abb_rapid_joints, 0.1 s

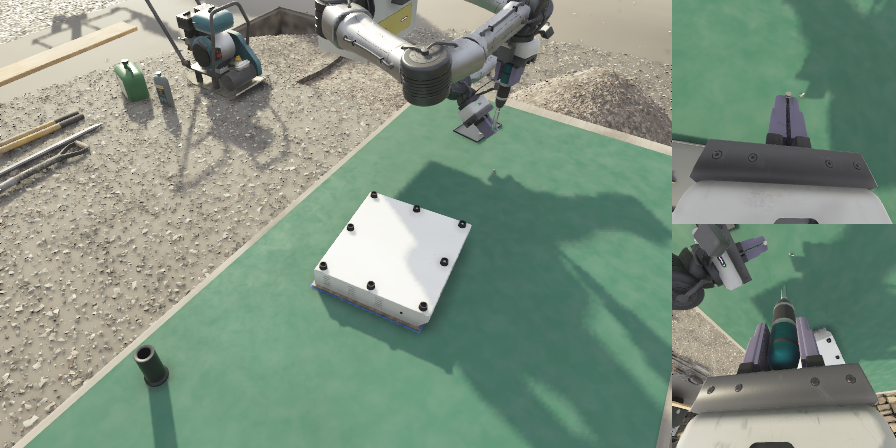R joints 89 29 -78 108 93 -101 4, 471 -81 311, 0 1 -100, 97 -25 -1, 31. L joints 79 14 -122 119 10 -89 -60, 445 0 93, 81 -12 -58, -12 -99 4, 2. Torso joints 323. Base. Camera 754 -1237 878, -41 58 -70, 82 58 -1
T_ROB_R: MoveAbsJ [88.6,29.1,-77.8,108.4,92.8,-100.7,3.9], vmax, fine, tool0;
T_ROB_R: g_MoveTo 31.0;
T_ROB_L: MoveAbsJ [78.8,14.3,-121.5,119.2,9.8,-88.8,-59.6], vmax, fine, tool0;
T_ROB_L: g_MoveTo 1.8;
Set_torso [322.8];
Set_base [0.0,0.0,0.0];

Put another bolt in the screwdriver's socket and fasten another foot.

T_ROB_R: MoveAbsJ [88.6,27.8,-77.7,107.0,92.3,-100.6,-3.8], vmax, fine, tool0;
T_ROB_R: g_MoveTo 0.0;
T_ROB_L: MoveAbsJ [80.9,13.1,-125.1,118.1,2.0,-85.8,-59.8], vmax, fine, tool0;
T_ROB_L: g_MoveTo 0.2;
Set_torso [321.5];
Set_base [-0.1,0.0,0.0];
